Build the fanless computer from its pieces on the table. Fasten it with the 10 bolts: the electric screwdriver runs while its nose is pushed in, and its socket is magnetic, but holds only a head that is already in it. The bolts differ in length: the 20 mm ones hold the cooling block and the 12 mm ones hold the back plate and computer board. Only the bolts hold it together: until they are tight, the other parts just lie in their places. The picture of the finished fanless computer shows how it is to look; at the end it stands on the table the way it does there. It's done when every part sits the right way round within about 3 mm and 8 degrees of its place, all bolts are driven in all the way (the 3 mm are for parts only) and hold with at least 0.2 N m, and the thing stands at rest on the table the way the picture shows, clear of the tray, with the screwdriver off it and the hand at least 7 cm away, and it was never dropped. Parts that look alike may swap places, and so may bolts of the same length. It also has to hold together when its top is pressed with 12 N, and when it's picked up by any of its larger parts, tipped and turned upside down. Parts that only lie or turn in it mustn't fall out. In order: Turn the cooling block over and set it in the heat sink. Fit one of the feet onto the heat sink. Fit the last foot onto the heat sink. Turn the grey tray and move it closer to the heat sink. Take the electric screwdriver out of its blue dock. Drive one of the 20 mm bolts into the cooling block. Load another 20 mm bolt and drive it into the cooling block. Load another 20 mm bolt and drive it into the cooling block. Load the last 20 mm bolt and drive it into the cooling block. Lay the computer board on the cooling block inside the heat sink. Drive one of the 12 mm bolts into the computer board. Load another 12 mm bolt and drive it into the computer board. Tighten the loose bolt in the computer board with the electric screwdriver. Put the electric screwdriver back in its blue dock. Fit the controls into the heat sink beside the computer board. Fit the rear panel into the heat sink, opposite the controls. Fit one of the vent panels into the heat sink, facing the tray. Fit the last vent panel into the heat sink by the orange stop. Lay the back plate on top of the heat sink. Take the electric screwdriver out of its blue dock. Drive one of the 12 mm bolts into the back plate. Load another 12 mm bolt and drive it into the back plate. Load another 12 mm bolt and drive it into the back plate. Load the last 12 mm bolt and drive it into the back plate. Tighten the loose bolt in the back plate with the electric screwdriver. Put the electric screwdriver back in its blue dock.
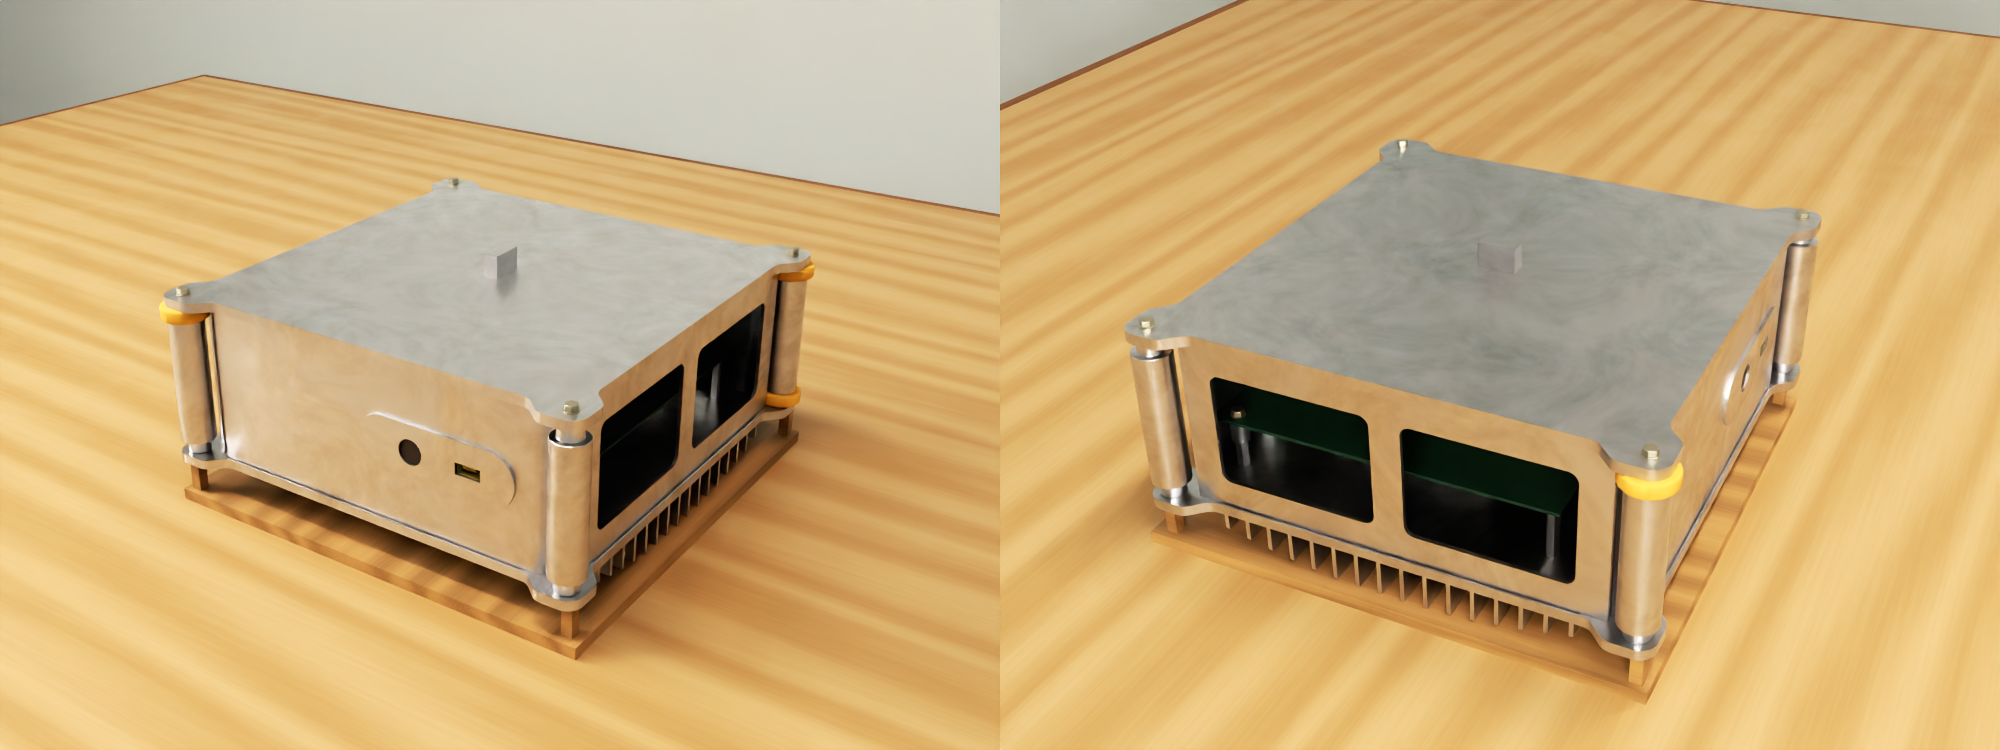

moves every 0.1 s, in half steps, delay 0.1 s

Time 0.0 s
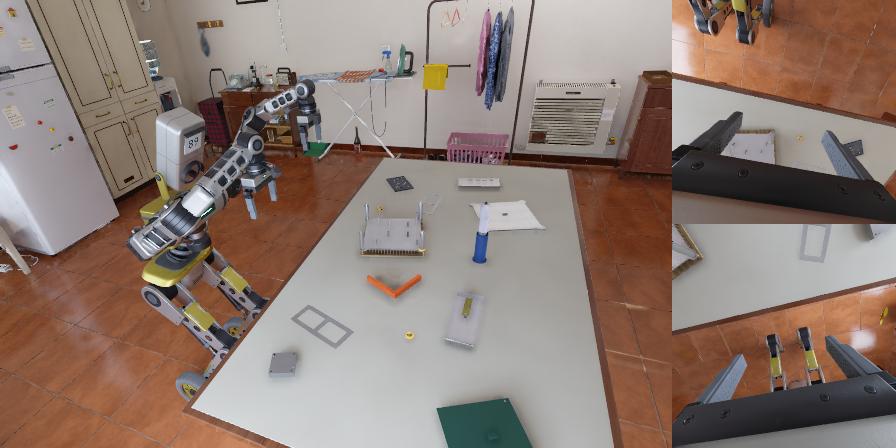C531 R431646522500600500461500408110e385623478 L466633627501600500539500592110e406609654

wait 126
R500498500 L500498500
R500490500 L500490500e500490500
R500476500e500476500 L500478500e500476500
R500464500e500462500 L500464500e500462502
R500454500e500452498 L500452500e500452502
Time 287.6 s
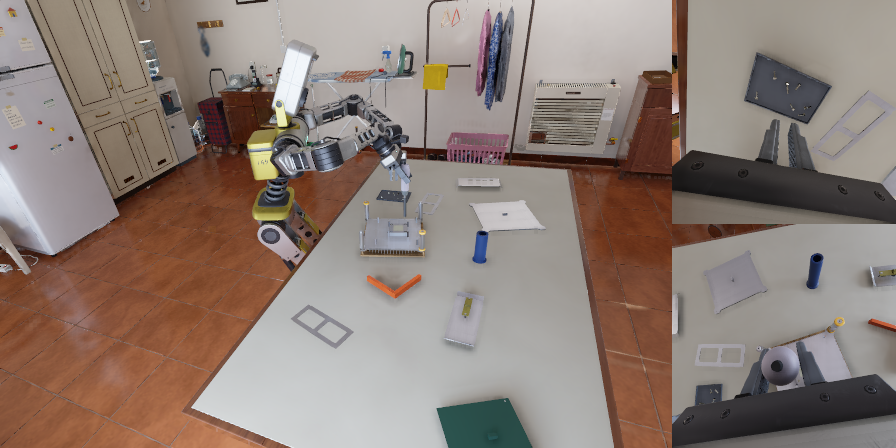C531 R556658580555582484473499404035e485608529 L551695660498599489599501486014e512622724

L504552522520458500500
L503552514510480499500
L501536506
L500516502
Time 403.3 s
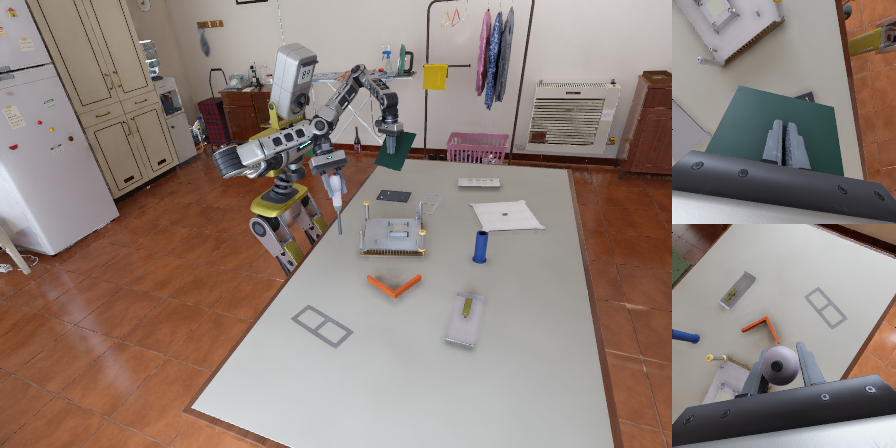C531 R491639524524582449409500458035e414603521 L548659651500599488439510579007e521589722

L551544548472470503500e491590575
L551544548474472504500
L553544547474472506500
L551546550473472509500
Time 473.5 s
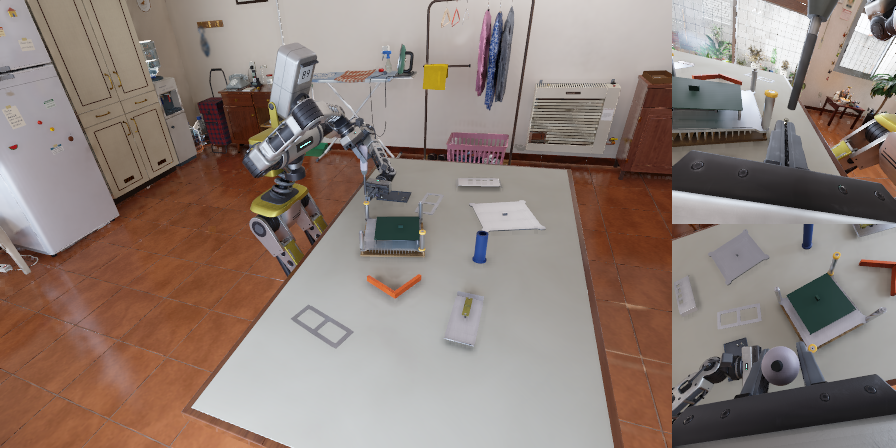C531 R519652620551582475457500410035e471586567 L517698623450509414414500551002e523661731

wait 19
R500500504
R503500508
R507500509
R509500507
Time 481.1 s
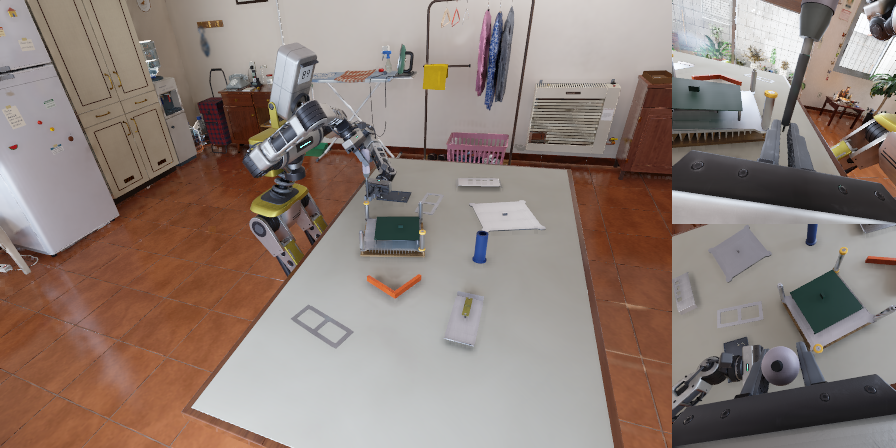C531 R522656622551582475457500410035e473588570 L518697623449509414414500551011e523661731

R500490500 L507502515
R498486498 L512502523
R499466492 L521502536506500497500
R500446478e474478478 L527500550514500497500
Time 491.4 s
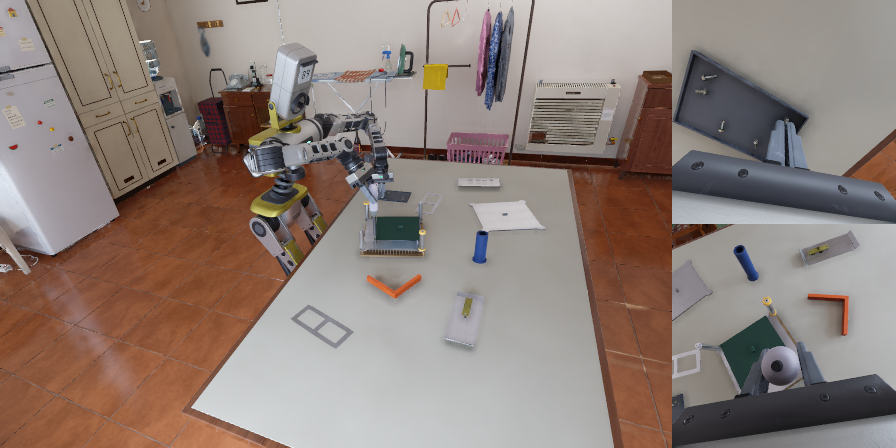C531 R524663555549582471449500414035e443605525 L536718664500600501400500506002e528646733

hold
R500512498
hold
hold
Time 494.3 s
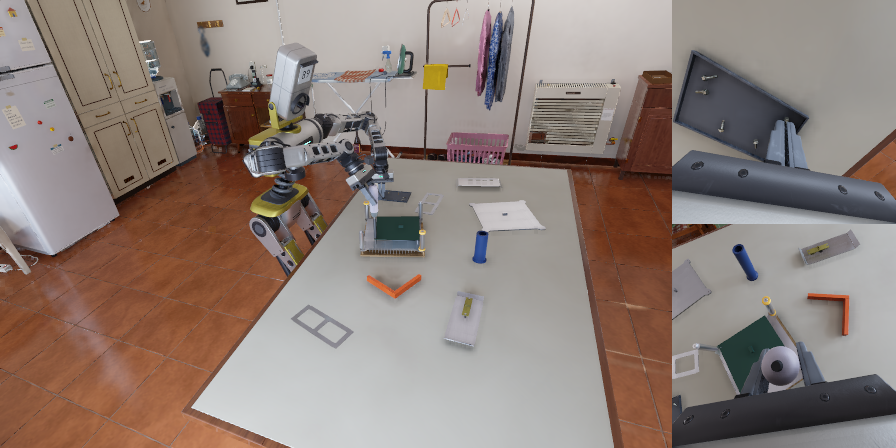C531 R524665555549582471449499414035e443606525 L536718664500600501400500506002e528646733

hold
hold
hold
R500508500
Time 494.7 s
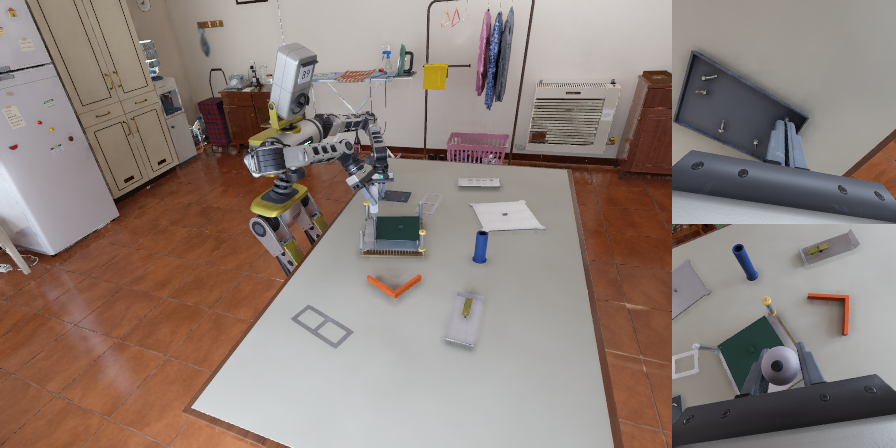C531 R524665555549582471449499414035e443606525 L536718664500600501400500506002e528646733

hold
hold
hold
hold
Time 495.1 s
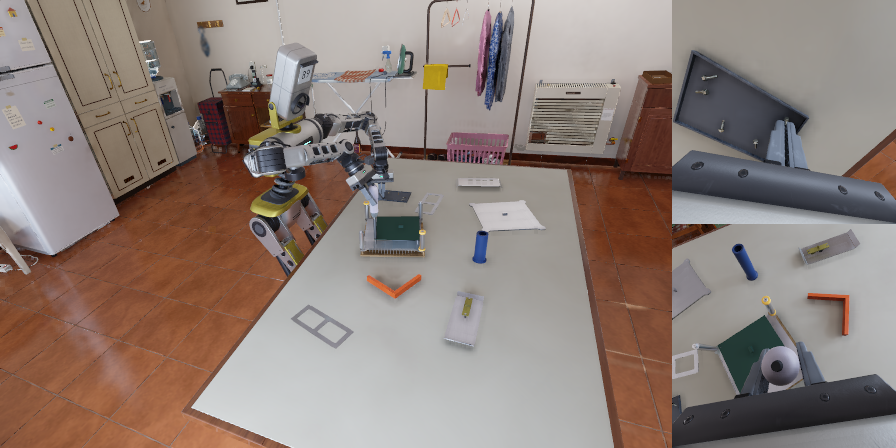C531 R524665555549582470449499414035e443606525 L536718664500600501400500506002e528646733

hold
R498506500
hold
R500508500
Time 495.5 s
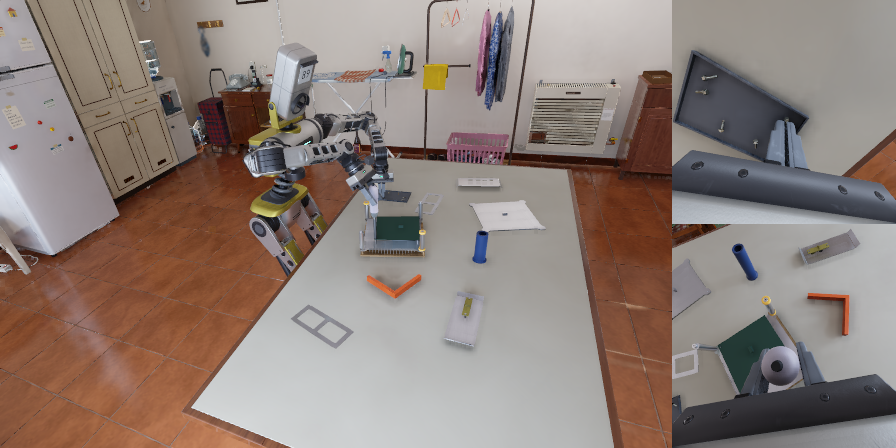C531 R524665555549582470449499414035e443606525 L536718664500600501400500506002e528646733

hold
hold
hold
hold
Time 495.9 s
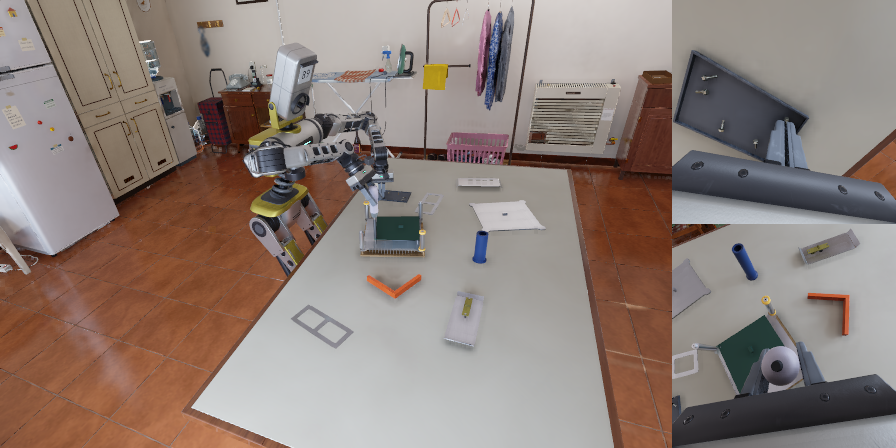C531 R524666555549582470449499414035e443606525 L536718664500600501400500506002e528646733

hold
hold
hold
hold
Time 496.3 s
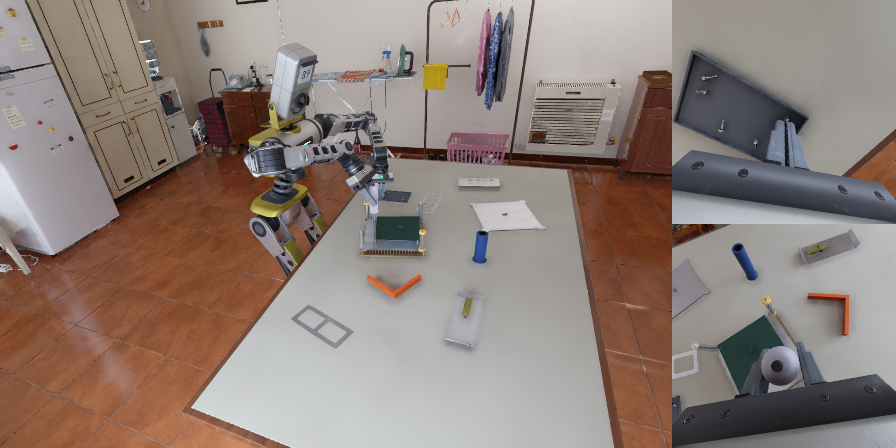C531 R524666555549582470449499414035e443606525 L536718664500600501400500506002e528646733

hold
hold
hold
hold
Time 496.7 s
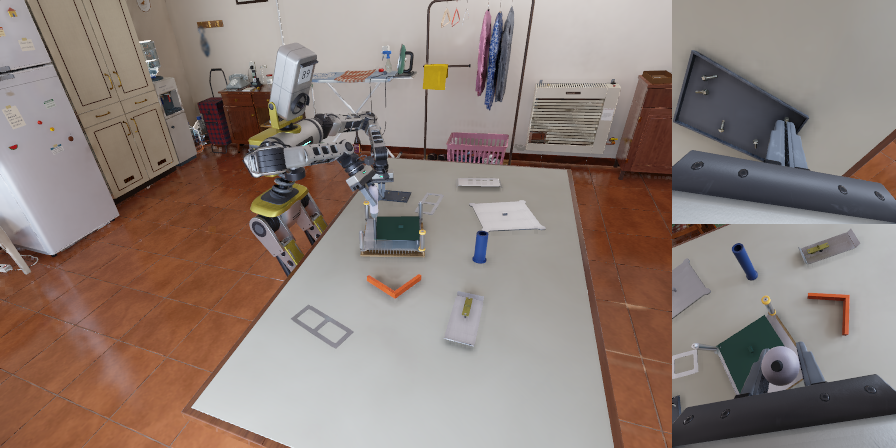C531 R524666555549582470449499414035e443606525 L536718664500600501400500506002e528646733

hold
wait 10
R500500500 L500492498498500500500
R500488500 L497474494494502503500
R498470500 L493462485483506510500
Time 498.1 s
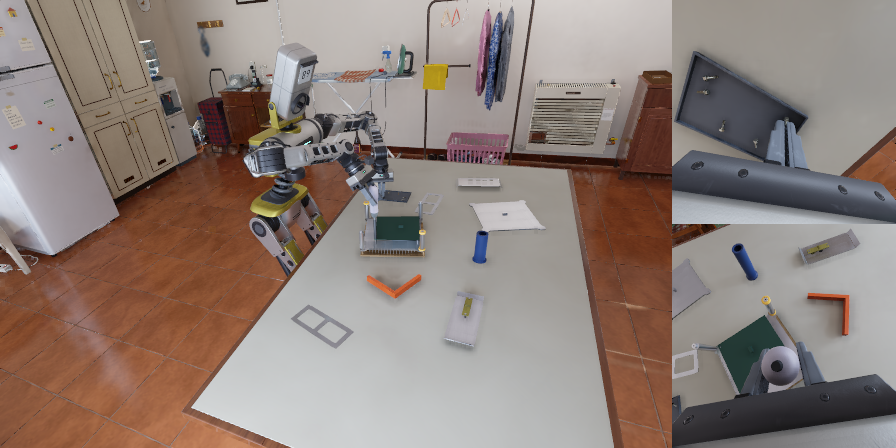C531 R524665555549582470449499414035e443606525 L536717664499600500400499506002e527646733

R498440504 L485466465462514522500
R498426518 L475474450442520529500
R500428548500498500500 L475478444433522530500
R497436573500496500500e521454534 L475478442430522529500
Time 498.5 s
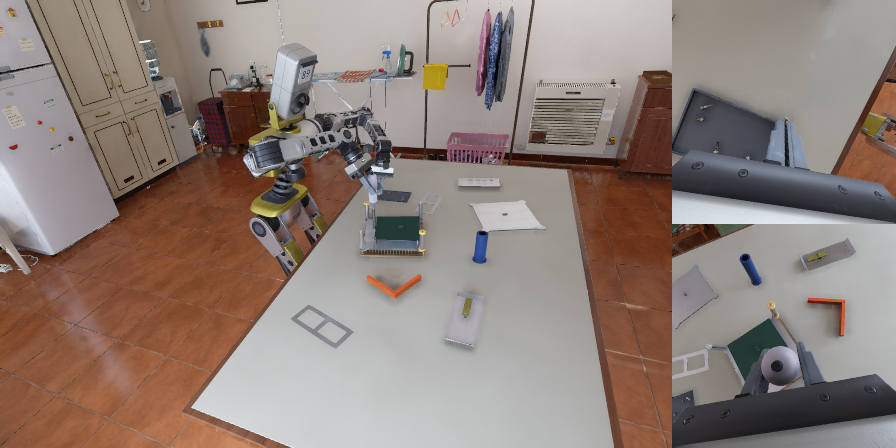C531 R523654557549582471449500414035e442602526 L532710656481594470403487520002e523642738

R493438581 L477476442428520527500
R492442583500496500500 L477474444426518525500
R494450589 L479472444424514523500
R495462593500496498500 L479472444424512521500
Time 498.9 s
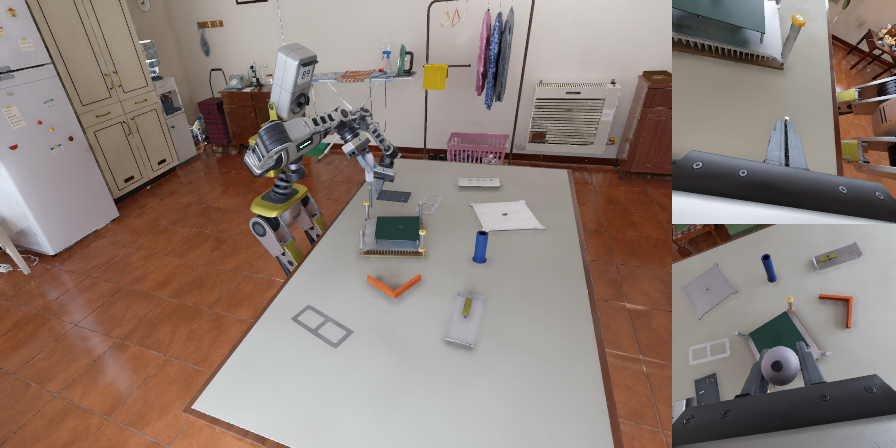C531 R522641575549582472452500412035e447592534 L527704643459560432410485541002e521642741

R495476597500496498500e538464561 L475472446425508517500
R495490599500496500500 L473472444435504514500
R495502601500496500500 L469480445457502510500e509550469
R495514599500496500500 L469490449478502504500
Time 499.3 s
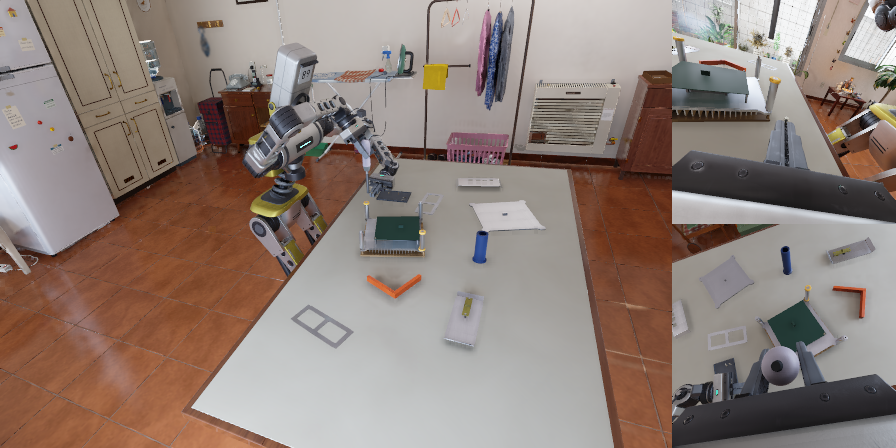C531 R521637596550582473454499411035e456585547 L522698631450515415414498550002e522654736

R495522595500496500500 L476494460492500501500
R494534585500496500500 L483498473
R494546565
R496552543502498500500
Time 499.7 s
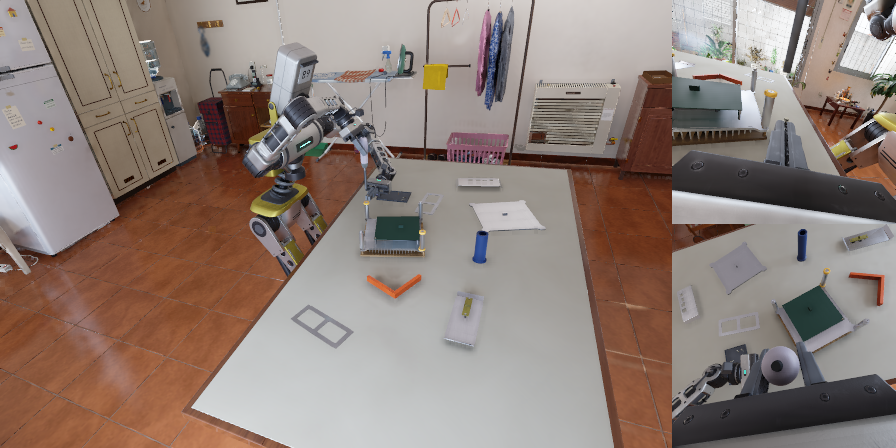C531 R520643616551582474456499410035e465583562 L517697624450509414414500551002e524660732

R498544518 L500500500500500500500
R498530504
R498514500
hold
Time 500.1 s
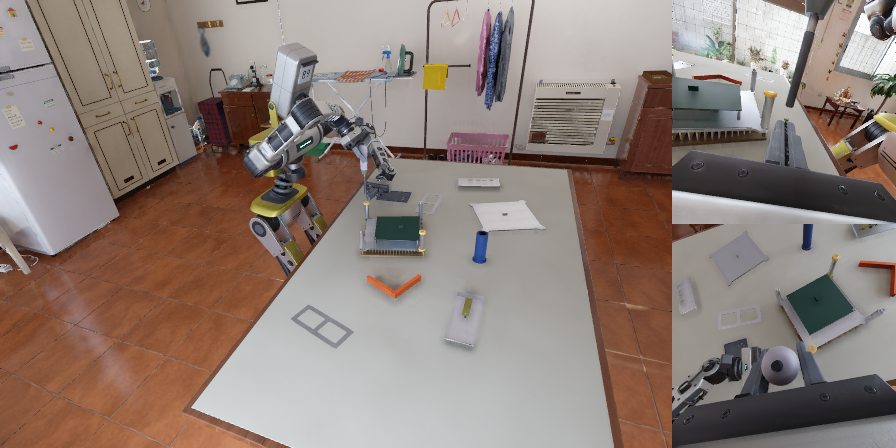C531 R519652619551582475457500410035e470585567 L517697624450509414414500551002e524660731

hold
hold
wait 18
R502500504
R505500510
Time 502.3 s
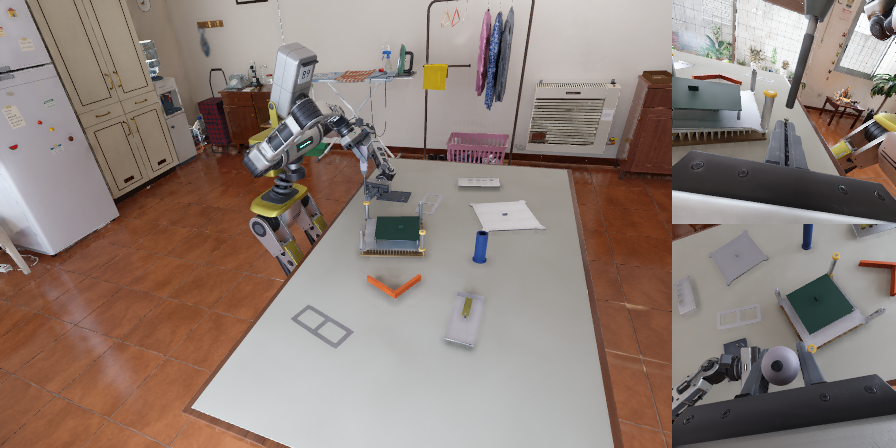C531 R519652619551582475457500410035e470586567 L517697624450509414414500551002e524660731

R507500513e501496516
R507500513
R505504510
R503510506
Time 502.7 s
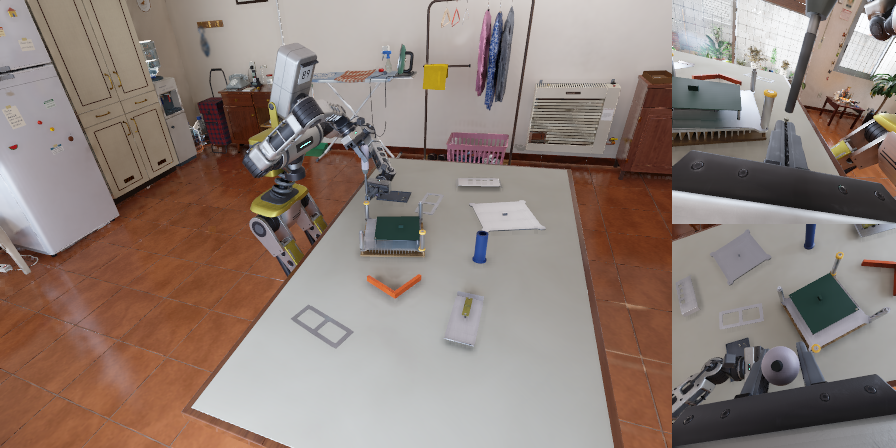C531 R521652622551582475457500410035e471585570 L517697624450509414414500551002e524660731

R502512502 L500498500
R500508502
R500506500
R498508500
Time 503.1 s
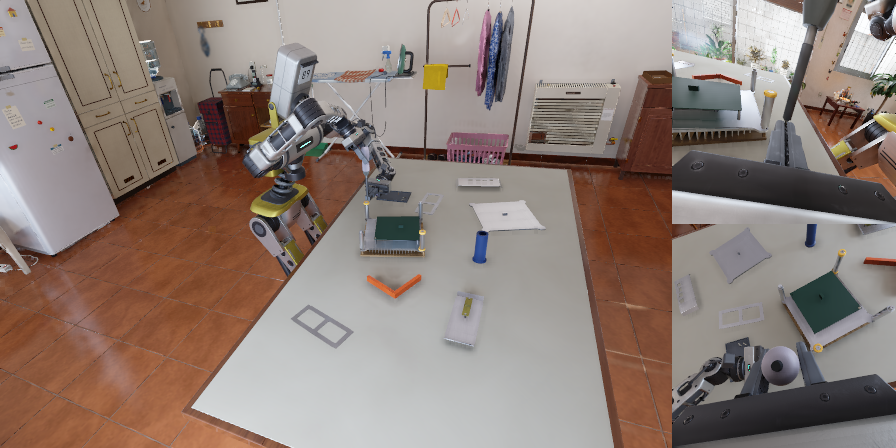C531 R521654622551582475457500410035e472586571 L517697624450510414414500551002e524660732

R498510498
R500512498
R500512500
R498512500
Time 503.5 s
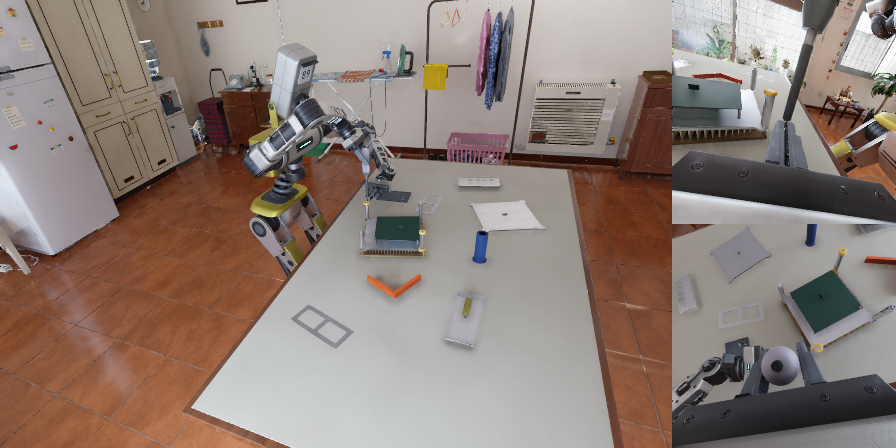C531 R521655622551582475457500410035e472587571 L517698624450510414414500551002e524660732

R498510500
hold
R500504498
R500500498
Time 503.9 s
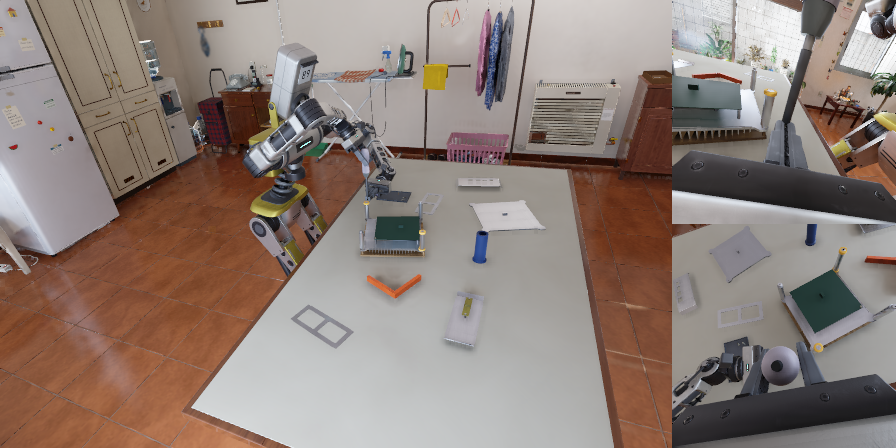C531 R521656622552582475457500410035e473587571 L517698624450510414414500551003e524660732

hold
R498500500
R498500500
hold
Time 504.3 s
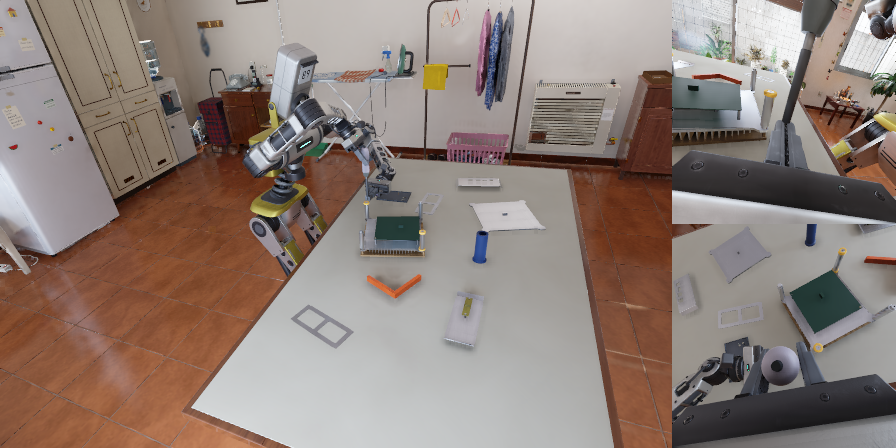C531 R521655622552582475457500410035e473587571 L517697624449510414414500551002e524660731

L500498500498500500497
hold
hold
hold
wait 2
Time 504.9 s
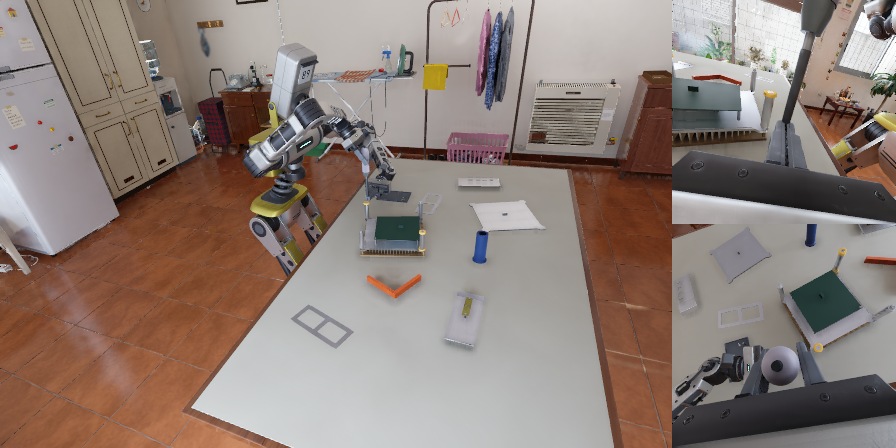C531 R521655622552582475457500410035e472587571 L517697624449510414414500551001e524660731

hold
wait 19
L500500500500500500514
L500500500500500500510
hold
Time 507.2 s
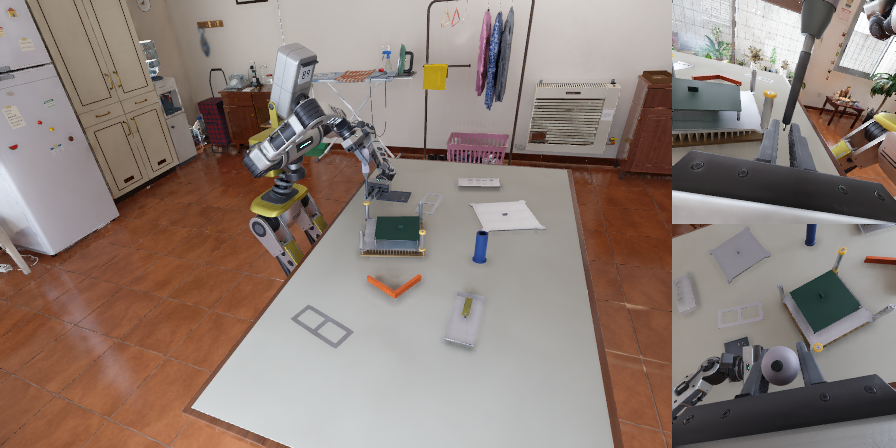C531 R521656622551582475457500410035e472587571 L517697623449509414414500551015e524660731

R500498500
hold
R500496500
R500494500 L502500502
R500494502 L504500504
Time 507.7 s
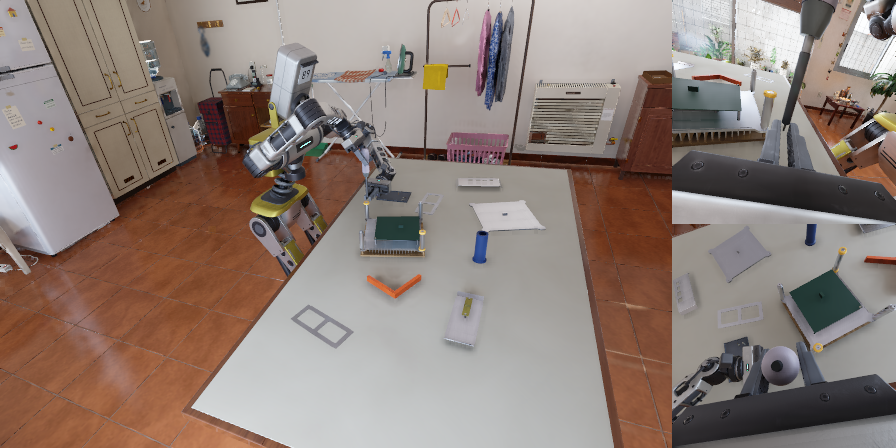C531 R521656622551582475457500410035e473587571 L517697624449509414414500551011e524660731

R500492502 L507502509
R498490500 L510502517
R506486495500498500500 L517498529502500500500
R523480486500494500500 L526490540506500495500
